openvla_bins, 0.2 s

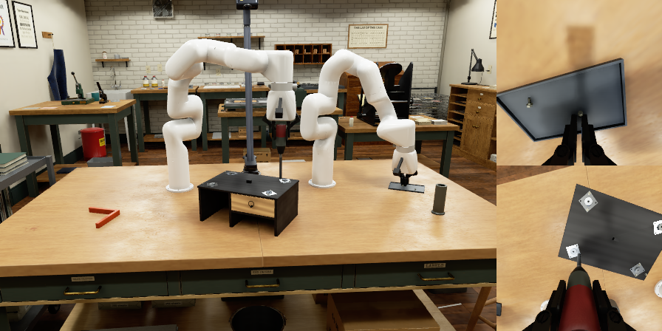R 117 -116 1382, 1 97 26, -99 -4 16, 36. L 709 66 1753, 14 90 40, -75 -17 64, 6. Camera 585, -1 -96 -27

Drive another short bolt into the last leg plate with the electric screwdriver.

128 128 128 128 128 128 0 128 127 127 128 128 129 3
